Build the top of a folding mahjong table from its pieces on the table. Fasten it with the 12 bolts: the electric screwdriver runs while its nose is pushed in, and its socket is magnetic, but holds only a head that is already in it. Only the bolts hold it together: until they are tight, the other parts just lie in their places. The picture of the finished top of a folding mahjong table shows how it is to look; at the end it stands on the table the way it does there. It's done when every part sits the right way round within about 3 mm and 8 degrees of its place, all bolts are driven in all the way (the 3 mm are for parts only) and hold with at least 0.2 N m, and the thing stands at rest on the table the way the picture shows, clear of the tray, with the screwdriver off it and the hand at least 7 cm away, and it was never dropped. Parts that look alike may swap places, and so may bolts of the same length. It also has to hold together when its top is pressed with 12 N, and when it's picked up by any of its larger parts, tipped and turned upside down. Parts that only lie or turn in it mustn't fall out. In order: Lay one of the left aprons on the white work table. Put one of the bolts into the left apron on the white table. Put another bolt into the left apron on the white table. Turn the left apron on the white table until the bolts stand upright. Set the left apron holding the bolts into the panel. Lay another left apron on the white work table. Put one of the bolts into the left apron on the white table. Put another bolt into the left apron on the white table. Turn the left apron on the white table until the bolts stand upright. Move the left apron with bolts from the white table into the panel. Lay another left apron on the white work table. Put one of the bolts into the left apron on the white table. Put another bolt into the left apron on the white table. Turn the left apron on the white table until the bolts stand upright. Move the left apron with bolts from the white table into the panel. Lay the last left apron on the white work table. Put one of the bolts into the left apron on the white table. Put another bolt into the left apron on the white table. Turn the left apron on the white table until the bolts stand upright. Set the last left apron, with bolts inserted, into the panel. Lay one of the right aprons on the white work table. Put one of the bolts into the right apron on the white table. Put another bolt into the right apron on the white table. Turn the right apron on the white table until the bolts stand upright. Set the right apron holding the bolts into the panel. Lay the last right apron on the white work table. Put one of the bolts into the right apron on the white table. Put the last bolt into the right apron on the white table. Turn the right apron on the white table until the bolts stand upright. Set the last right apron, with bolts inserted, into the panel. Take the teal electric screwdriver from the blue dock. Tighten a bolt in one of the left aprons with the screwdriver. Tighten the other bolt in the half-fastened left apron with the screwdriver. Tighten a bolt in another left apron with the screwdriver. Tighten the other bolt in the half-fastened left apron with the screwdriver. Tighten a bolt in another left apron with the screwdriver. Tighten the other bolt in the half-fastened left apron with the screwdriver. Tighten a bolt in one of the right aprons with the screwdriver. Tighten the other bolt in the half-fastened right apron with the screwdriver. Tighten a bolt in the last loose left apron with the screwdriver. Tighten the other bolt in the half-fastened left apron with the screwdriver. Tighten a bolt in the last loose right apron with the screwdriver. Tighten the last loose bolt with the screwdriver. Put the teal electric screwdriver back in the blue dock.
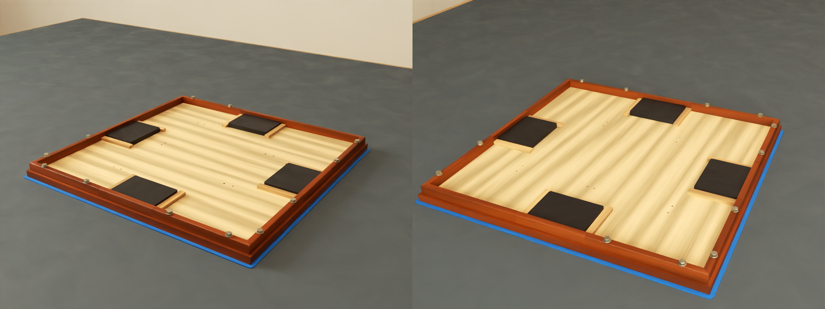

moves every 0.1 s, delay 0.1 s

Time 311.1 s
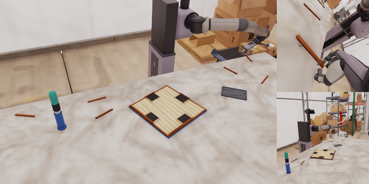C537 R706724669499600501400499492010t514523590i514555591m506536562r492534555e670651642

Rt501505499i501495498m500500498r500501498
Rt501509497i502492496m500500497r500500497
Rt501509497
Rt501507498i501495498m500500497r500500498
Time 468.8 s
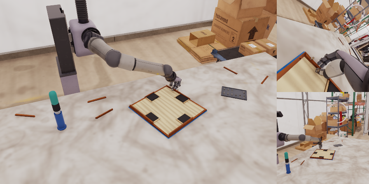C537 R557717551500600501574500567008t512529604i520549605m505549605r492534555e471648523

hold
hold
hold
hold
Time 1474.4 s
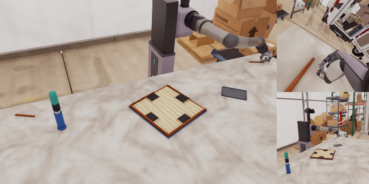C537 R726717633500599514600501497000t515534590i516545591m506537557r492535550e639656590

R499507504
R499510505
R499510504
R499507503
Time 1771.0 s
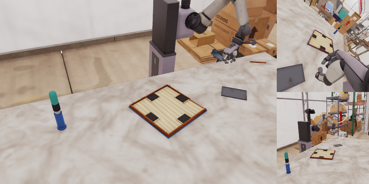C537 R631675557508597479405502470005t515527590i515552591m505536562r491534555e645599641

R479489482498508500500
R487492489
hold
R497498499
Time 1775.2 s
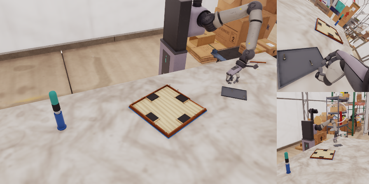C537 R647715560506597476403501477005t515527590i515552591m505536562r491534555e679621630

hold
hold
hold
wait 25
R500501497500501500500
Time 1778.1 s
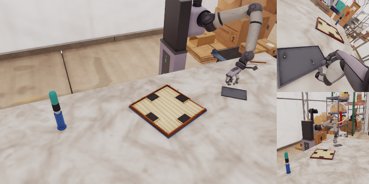C537 R647716560506597476403501477005t515527590i515552591m505536562r491534555e679622629

R499505491500504500500
R498510485500506500500
R498516481500507500500
R498516484500506500500
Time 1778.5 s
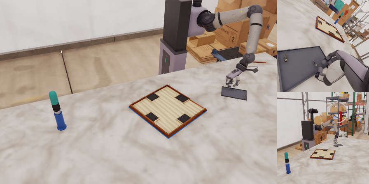C537 R647720556505597476401501483005t515527590i515552591m505536562r491534555e679626624

R499513491
R499507497
R500503500
hold
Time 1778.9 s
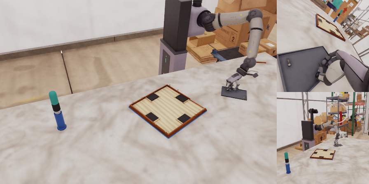C537 R647723553504597476401501486005t515527590i515552591m505536562r491534555e679629621

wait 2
R500502501
Rt500500501i500501501
hold
Rt499500502
hold
R500501501t499500501
Rt500502499i500498499
R499500501t500504498i500495498m500500498r500500498
Rt501506498i501494498m500500497
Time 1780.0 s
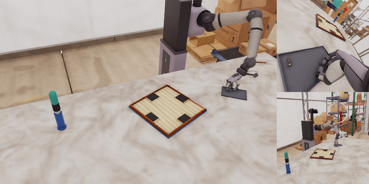C537 R647723553504597476401501486002t515529589i515550590m505536562r491534555e679629622

R499500501r500500497
Rt500504499i500497499m500500497
R500500501i500497499m500500497r500500498
Rt500502500i500498500r500500498
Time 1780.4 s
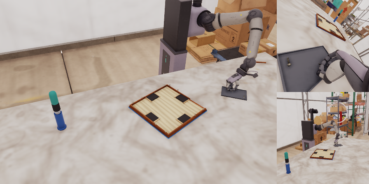C537 R647723553504597476401501486000t515534588i516546589m506536558r491534552e679629621

R500501501m500500497r500500498
Rt500500501i500499501r500500498
Rt500501500r500501498
Ri500499500m500501499
Ri500498500r500501499
R500500500m500501500r500501500
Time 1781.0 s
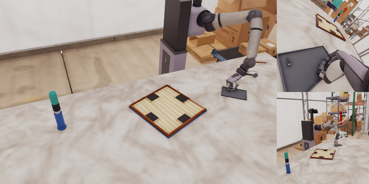C537 R647723553504597476401501486000t515534589i516545590m506537554r491535549e679629621

Rm500500501
Rt500502500r500500501
R500501501m500500501
Rm500500501
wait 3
R500499501
R500498501
R500495501
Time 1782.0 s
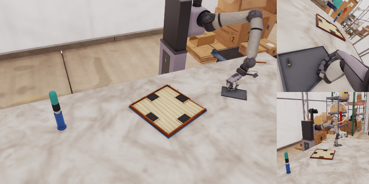C537 R647723553504597476401501486000t515534589i516545591m506537556r491535549e679629622

R500493500t500503499i500497499
R500492500t500504498
R500493500i501496498m500500499r500500499
Rt500505497i501495497m500500498
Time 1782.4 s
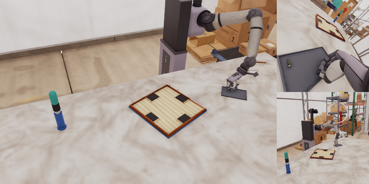C537 R647721553504597476401501486000t515534589i516545591m506537556r491535549e678628622

Rr500501498
Rm500501498
hold
hold
hold
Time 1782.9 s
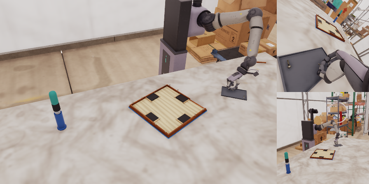C537 R647720553504597476401501486000t515534589i516545591m506538553r491536547e678628622

hold
Rt501505497r500500499
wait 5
R500498501t501505498
R501494502500499500500t501504498i501496498
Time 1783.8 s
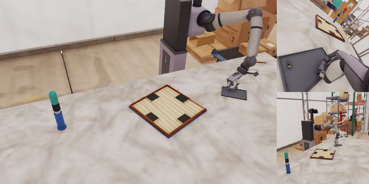C537 R647720553504597476401501486000t515534589i516545591m506538553r491536547e678628622

R504491505500496500500t501503499i501497499
R513491511501488500500r500500501
R521494517501480500500t500502499i500498499m500499501r500500502
R528497522501474500500m500499502
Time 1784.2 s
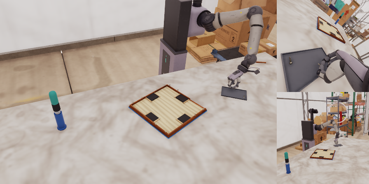C537 R650718556507597477403501474000t515534590i516545591m506538553r491536547e679624627

R530498525501471501500r500499502
R531499526501470501500m500500502
R532499525501469501500
R533500525501469500500r500500501
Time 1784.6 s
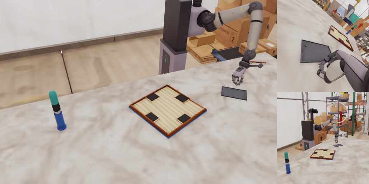C537 R661718565513597482418500442000t515534590i516545591m506537556r491535549e682621637

R534499524501469500500m500500501
R536499523501470501500i500499499
R539499522501470501500
R541499521501470501500
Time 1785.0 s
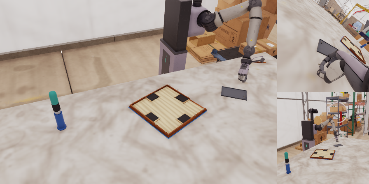C537 R671718572517598488441500419000t515534590i516545591m506537556r491535550e683619644

R542500520501470501500i500498499
R541500520501470501500
R541499520500469501500m500500501
R541499521500469501500e501499513
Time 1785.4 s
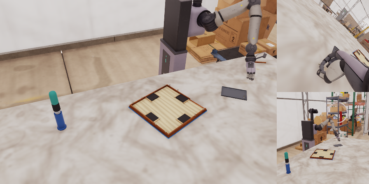C537 R686718579519598495474500404000t515534590i516545591m506537556r491535550e684618651

R539498522500469501500
R535499526501470501500
R530498529500470500500e499499514
R528499532500469500500
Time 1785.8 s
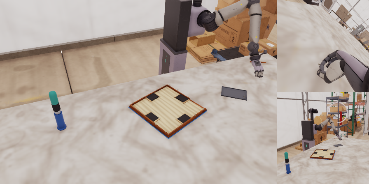C537 R701718588518598503515500401000t515534590i516545591m506537557r491535550e683617657

R527499533500469501500
R528500534500469501500e500501514
R527500534500470501500
R527500534500470501500
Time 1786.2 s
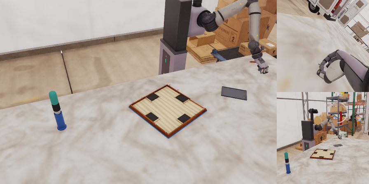C537 R709718598515599508546500411000t515534590i516545591m506537557r491535550e683617661

R526499534499470501500
R523498535499469500500
R520499536499469500500
R518499536499469500500
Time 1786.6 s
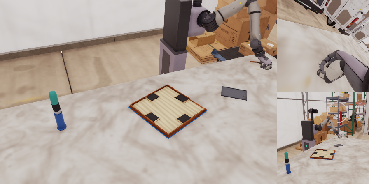C537 R717718610510599511575500434000t515534590i516545591m506537557r491535550e683618665

R517500537499470500500e500501508
R517499536499470500500
R517499536499470501500
R516501534500472501500e501503505
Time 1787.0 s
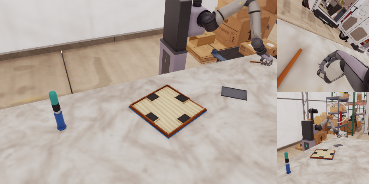C537 R724718624504599512595500469000t515534590i516545591m506537557r491535550e683618668

R513504530500476500500
R508508522500485500500
R503510514500493500500
R501508506
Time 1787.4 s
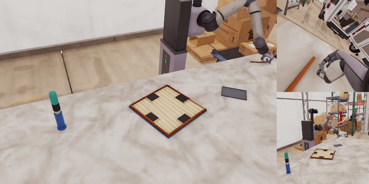C537 R728720632501599513600500490000t515534590i516545591m506537557r491535550e683619669

R500505502
R499502501500500500500
hold
hold
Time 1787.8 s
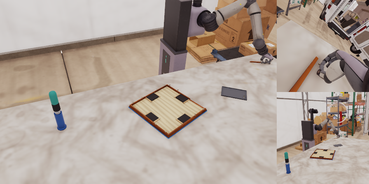C537 R728722633501599513600500491000t515534590i516545591m506537557r491535550e684621670

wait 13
R499500501
hold
R499502502
R499503503
R499503505
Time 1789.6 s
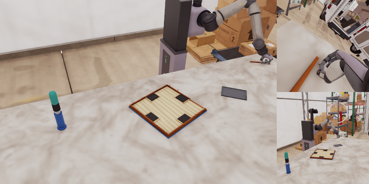C537 R728722634501599513600500491000t515534590i516545591m506537557r491535550e684622670

R499502505
R499501504
R499500503
R499499503
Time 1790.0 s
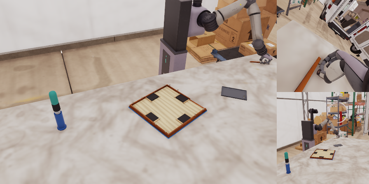C537 R728723635501599513600500491000t515534590i516545591m506537557r491535550e684622671

R498498503
hold
R499498502
R500498502
